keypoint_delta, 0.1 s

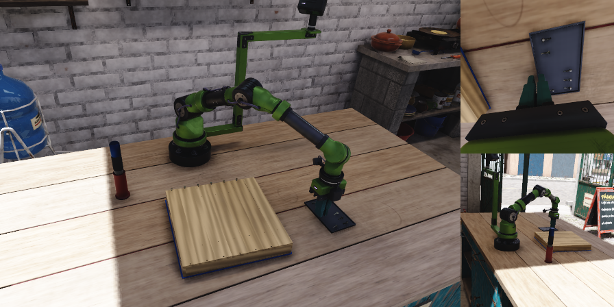R 323 711 780, 0 100 0, 91 0 40, 8. Camera 751, 3 55 84, 100 -5 0

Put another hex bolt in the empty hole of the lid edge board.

R499503505495500498503500501
